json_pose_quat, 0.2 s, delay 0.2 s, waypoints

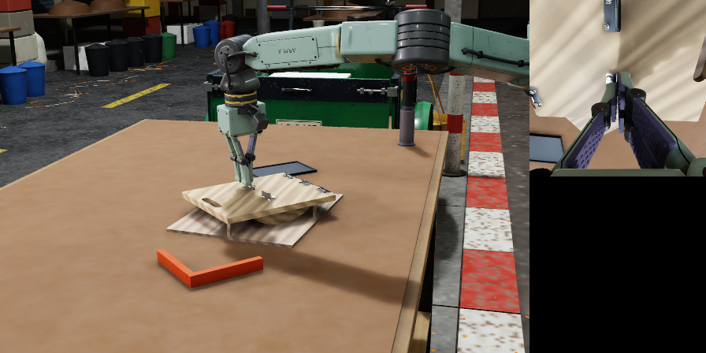R 820 153 72, -2 -5 -100, 68 73 -5, 0. Base. Camera 386 1511 483, 27 -92 -28, -96 -27 -2
{"arm": {"position": [0.820, 0.153, 0.072], "rotation": [0.002, 0.366, 0.930, -0.027], "gripper": 0.000}, "base": [0.000, 0.000, 0.000]}

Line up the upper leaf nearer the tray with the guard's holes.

{"arm": {"position": [0.821, 0.152, 0.072], "rotation": [-0.007, 0.366, 0.931, -0.021]}}
